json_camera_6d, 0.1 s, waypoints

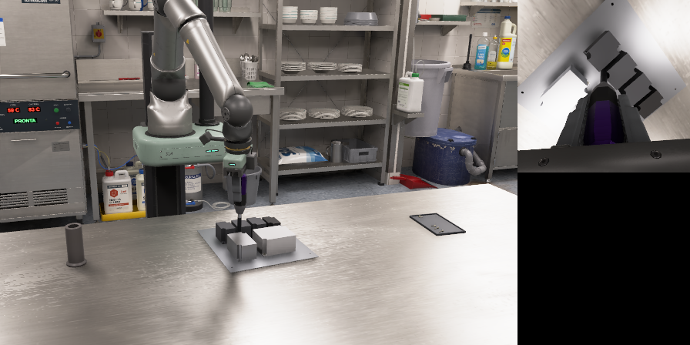R -50 54 1367, 1 91 42, 23 -41 88, 31. Base. Camera 595, 2 -96 -29
{"arm": {"position": [-0.050, 0.054, 1.367], "rotation": [-0.973, -0.090, 0.213, 0.231, -0.410, 0.882], "gripper": 0.031}, "base": [0.000, 0.000, 0.000]}

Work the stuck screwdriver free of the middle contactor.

{"arm": {"position": [-0.050, 0.050, 1.365], "rotation": [-0.973, -0.080, 0.217, 0.230, -0.414, 0.880], "gripper": 0.000}, "base": [0.000, 0.000, 0.000]}
